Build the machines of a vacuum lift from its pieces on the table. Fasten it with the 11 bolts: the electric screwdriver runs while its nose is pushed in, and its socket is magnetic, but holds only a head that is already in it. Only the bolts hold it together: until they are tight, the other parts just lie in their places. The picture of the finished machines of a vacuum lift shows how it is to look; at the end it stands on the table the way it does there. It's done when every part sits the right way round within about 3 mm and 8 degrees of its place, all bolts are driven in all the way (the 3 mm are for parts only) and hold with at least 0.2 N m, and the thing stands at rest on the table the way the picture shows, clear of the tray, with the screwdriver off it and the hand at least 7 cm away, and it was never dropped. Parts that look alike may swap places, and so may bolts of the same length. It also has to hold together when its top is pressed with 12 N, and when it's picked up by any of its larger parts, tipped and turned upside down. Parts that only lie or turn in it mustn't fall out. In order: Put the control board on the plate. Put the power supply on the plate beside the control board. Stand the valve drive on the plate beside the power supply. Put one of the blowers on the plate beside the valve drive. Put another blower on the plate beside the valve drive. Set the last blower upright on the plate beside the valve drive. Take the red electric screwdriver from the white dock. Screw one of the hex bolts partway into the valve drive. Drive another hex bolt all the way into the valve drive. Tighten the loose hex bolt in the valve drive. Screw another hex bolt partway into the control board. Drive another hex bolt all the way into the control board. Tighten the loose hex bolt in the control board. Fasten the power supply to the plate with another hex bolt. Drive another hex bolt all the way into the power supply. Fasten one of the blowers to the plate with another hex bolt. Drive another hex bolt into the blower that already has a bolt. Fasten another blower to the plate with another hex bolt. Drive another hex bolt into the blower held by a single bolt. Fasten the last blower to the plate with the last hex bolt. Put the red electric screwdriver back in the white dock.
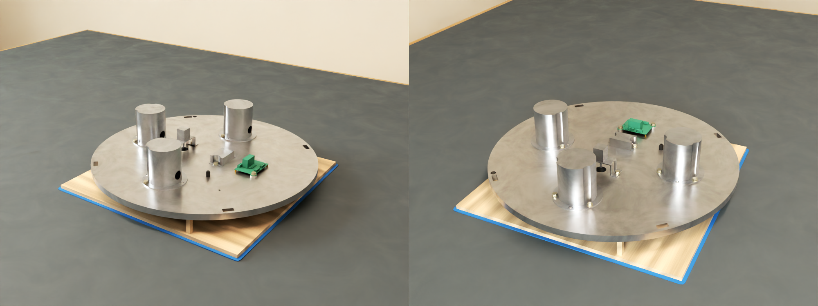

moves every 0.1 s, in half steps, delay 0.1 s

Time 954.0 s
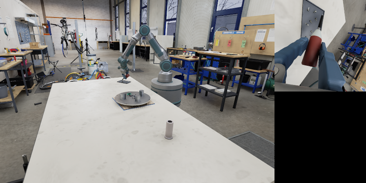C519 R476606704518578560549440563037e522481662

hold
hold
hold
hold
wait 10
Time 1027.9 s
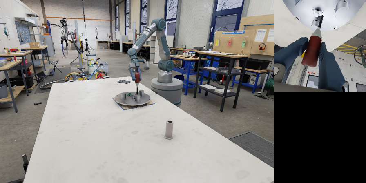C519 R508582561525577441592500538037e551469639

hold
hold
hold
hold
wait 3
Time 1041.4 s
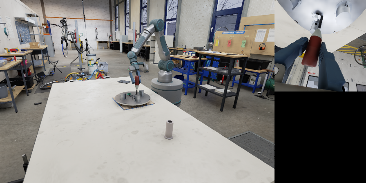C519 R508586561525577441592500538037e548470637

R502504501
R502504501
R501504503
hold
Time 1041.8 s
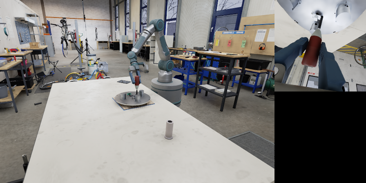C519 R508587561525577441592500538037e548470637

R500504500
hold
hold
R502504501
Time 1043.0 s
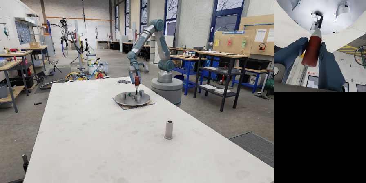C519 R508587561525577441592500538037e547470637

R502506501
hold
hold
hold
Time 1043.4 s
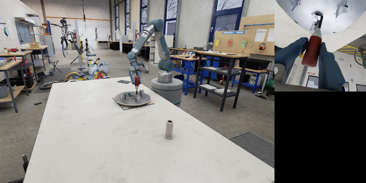C519 R508588561525577441592500538037e547471637

hold
R502504501
R502506501
hold
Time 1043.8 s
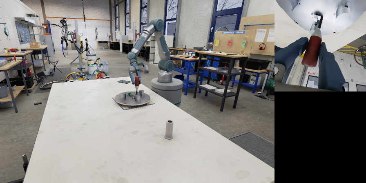C519 R508588561525577441592500538037e547471637

hold
hold
hold
hold
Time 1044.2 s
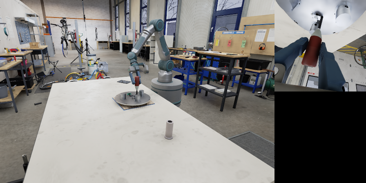C519 R508588561525577441592500539037e547471637

hold
hold
hold
hold
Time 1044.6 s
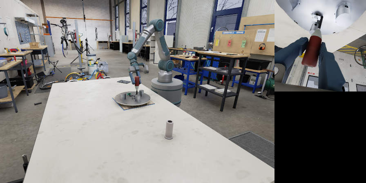C519 R508588561525577440592500538037e547471637

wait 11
R502502501
R502496501
R502490501
R501482503
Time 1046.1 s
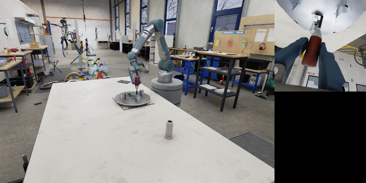C519 R508587561525577441592500538037e547470637

R501476503
R503468503
R505474504
hold
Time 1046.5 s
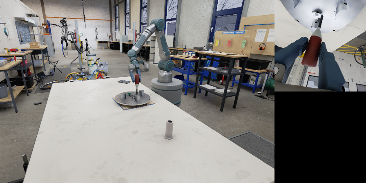C519 R508583561525577441593500538037e550469639

hold
hold
hold
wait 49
R501488503
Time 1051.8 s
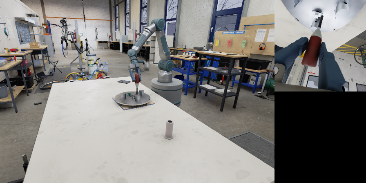C519 R508582561525577441592500538037e551469639

R501472503
R502448501499496502500
R502422496499490502500
R498418488499476502500
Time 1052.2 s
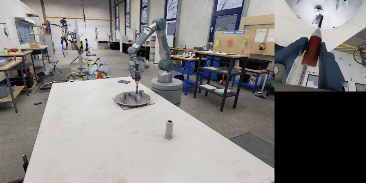C519 R508575561525577441592500540037e553468641

R492440479500456504500
R485470472499442506500
R484488473498438506500
R487494475498438506500
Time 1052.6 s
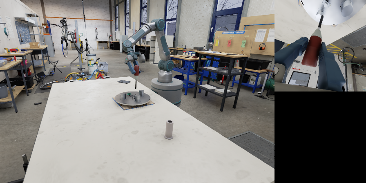C519 R506565556541578453573503568037e550470637

R487496477500438506500
R487498478499438506500
R483498477498438505500
R482496477498438505500
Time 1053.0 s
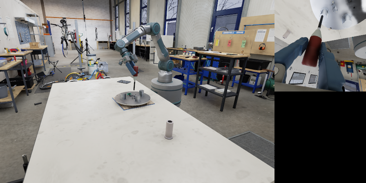C519 R503565551555580476534504594037e537478625

R479494476500438506500
R478498483499440506500
R476504494500440504500
R474514522504446498500
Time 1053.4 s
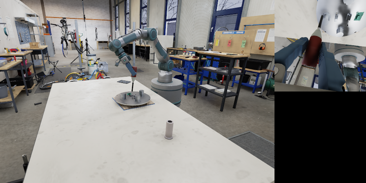C519 R498565546556583503488505599037e529490611

R473526558508462491500
R478540579510478488500
R487550570508490490500
R500552545507496494500
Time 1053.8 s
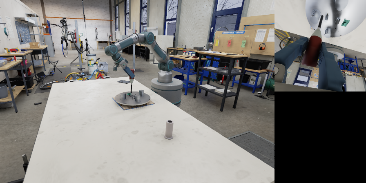C519 R492572558558578522463501593037e523498606

R507546520
R506532507
R504514501
hold
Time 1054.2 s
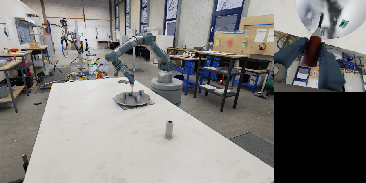C519 R493582561559577525462499593037e521499606

hold
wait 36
R501496503
R501500503
R503504503
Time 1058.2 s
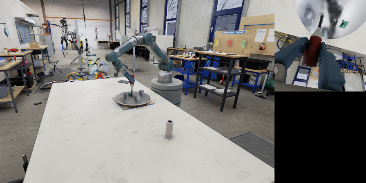C519 R493582561559577525463499593037e521500606

R505510504
R505510504
R501508503
R499504502
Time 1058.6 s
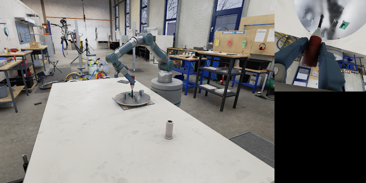C519 R494584561559577525463499593037e521500606

hold
R501498503
R501498503
hold
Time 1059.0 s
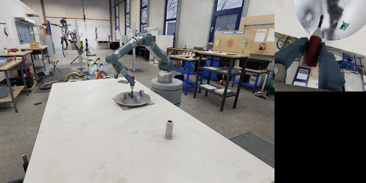C519 R493586561559577525463499593037e521500605

hold
hold
R503498503
R505498504
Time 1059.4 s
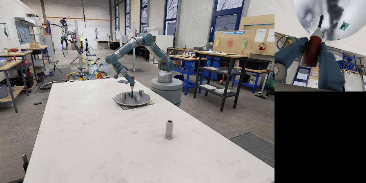C519 R493586561559577525463499593037e520501605

hold
R500496504
R499496504
hold
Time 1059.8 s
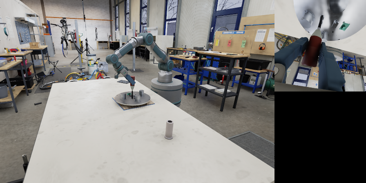C519 R494586562559577524463499593037e521500606

hold
R501496503
hold
hold
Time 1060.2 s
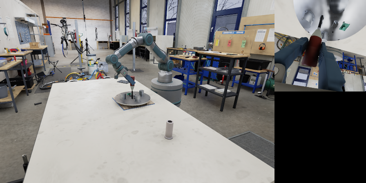C519 R493586562559577524463500593037e521500605

hold
hold
hold
hold
hold
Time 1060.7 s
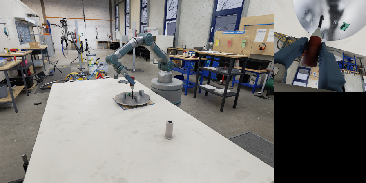C519 R494586562559577524463500593037e521500605

hold
hold
hold
hold
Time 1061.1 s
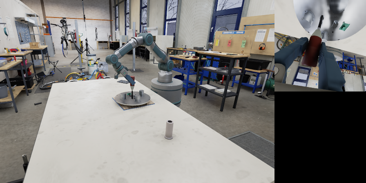C519 R494586562559577524463500593037e521500605

hold
hold
R501496503
R502498501
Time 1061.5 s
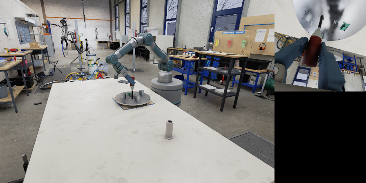C519 R494586562559577524463500593037e521500605

R502500501
R501502503
R501504503
R501506503
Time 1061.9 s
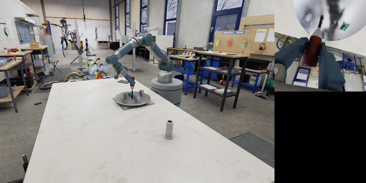C519 R494586561559577524463499593037e520501605

hold
R501504503
hold
hold
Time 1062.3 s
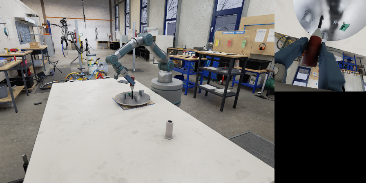C519 R493587561559577524463500593037e520501605

R501504503
hold
hold
hold
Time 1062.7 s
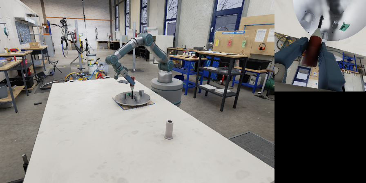C519 R493587561559577524462500593037e520501605

R503504503
R504504501
hold
R504504501
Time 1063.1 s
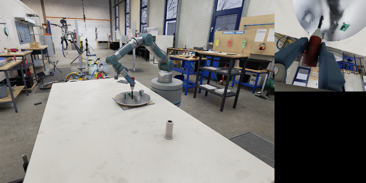C519 R494587561559577524462499593037e520501605

hold
hold
R501504503
R501504503
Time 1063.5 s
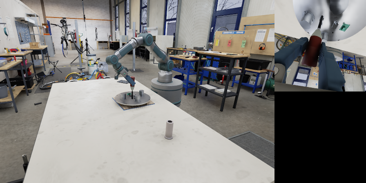C519 R494587561559577525462499593037e520501605

hold
hold
hold
hold
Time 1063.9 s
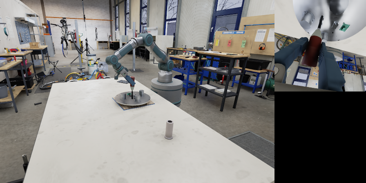C519 R494587561559577525462499593037e520501605

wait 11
R503502503
R503498503
R501490503
R501484503
R500476504
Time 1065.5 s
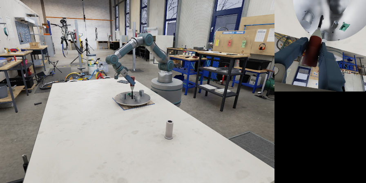C519 R493587561559577525463499593037e520501605

R499468504
R499470502
hold
hold
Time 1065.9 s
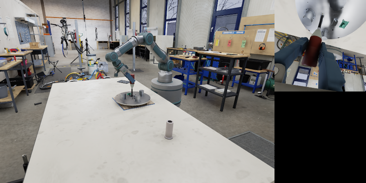C519 R493582561559577524463499593037e521499606

hold
hold
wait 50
R497490503
R492476503496500505500
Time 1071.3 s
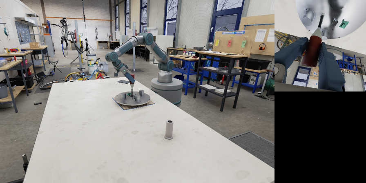C519 R493582561559577525463499593037e521499606

R483456506492502510500
R470432510488504515500
R458416513484506517500
R451406519483506521500
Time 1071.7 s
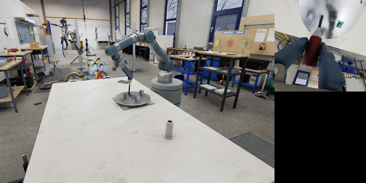C519 R488571562553583518464502593037e523495610

R450404523485508522500
R452406529485512522500
R458418538485522518500
R467434558485536512500
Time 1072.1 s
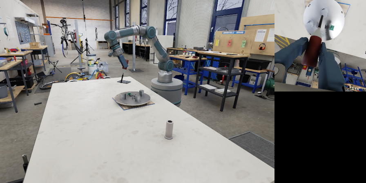C519 R477552567540592504471508595037e527486619

R476452576486550506500
R490470586488556499500
R500484589490558497500
R501494588492558494500
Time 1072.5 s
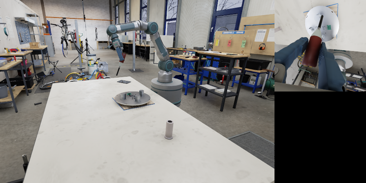C519 R473544583535592481508517598037e534476635

R502496586491558493500
R499498585491558493500
R495496587492558494500
R497494585493560492500
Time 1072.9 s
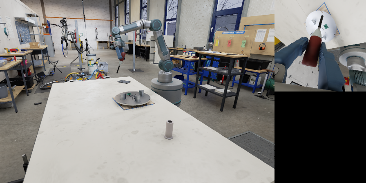C519 R473544602526588461550523584037e545469649

R499496584492560493500
R500498588491558494500
R498498589492558494500
R496500589493558493500
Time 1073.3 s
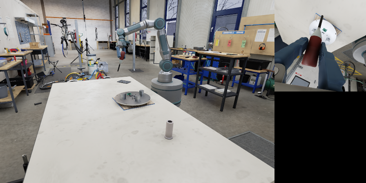C519 R472544621510584446582524552037e556466657

R495498586493558492500
R499496585492558493500
R500494585493558495500
R499494584494560494500
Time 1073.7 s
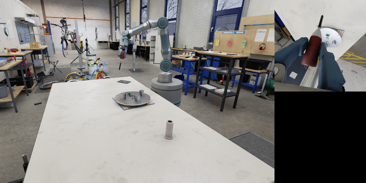C519 R471544640489580441597521510037e565464660

R496496585493560493500
R497496586492558494500
R497496588492558494500
R500492591491560494500
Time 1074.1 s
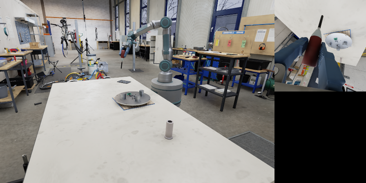C519 R470544658467577446593515465037e573463660

R502494594491560492500
R502496594493558494500
R501502592494558494500
R500512591494558492500
